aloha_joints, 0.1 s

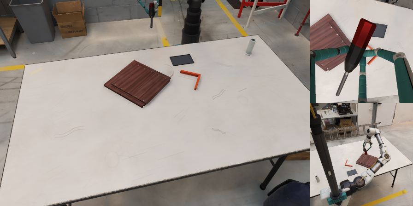R joints 111 71 -84 68 -80 110 115, 530 -483 1141, 8 23 -97, 38 90 24, 19, tips 0 -35 199, 9 3 196, 0 4 198. Torso joints 328. Base. Camera 1717 -792 1783, -63 17 -76, 25 97 1
[1.946, 1.233, -1.460, 1.185, -1.390, 1.915, 1.998, 0.11, 0.000, -0.035, 0.199, 0.009, 0.003, 0.196, 0.000, 0.004, 0.198, 0.328, 0.000, 0.000, 0.000]

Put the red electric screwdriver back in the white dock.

[1.881, 1.246, -1.452, 1.281, -1.244, 1.818, 2.239, 0.11, 0.000, 0.002, 0.187, -0.003, -0.017, 0.188, 0.010, -0.025, 0.187, 0.330, 0.000, 0.000, 0.000]
